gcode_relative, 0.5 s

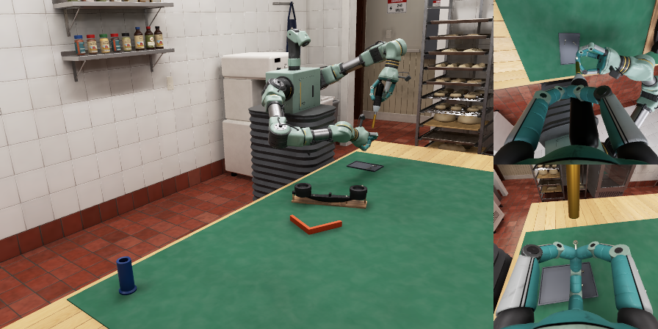R 488 -57 136, 16 93 -34, 82 -32 -47, 0, tips 0 -8 132, 7 4 132, -6 4 131. L 513 -5 319, -11 -27 -96, 50 -85 18, 29, tips 0 -9 137, -5 -17 143, -41 3 143. Base. Camera 1312 -1971 671, -61 73 -30, 78 63 -5

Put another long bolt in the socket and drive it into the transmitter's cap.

T1 G91 G1 X0.1 Y0.4 Z0.0
T2 G91 G1 X1.9 Y-0.3 Z-26.8 A-2.3 B0.5 C0.0 S14.8
